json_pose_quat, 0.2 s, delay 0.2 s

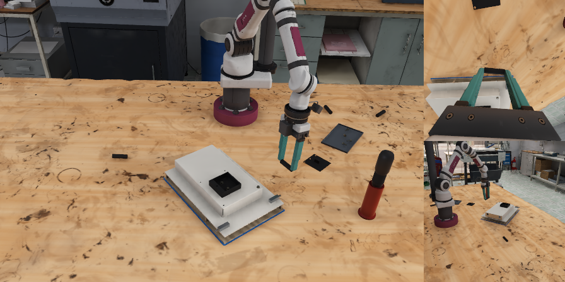R 393 143 95, 10 -5 -99, 85 52 6, 48. Camera 1276 -46 815, -80 -3 -60, -4 100 0
{"arm": {"position": [0.393, 0.143, 0.095], "rotation": [0.058, 0.488, 0.871, 0.001], "gripper": 0.048}}

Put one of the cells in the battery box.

{"arm": {"position": [0.402, 0.102, 0.108], "rotation": [0.051, 0.614, 0.788, -0.005], "gripper": 0.038}}
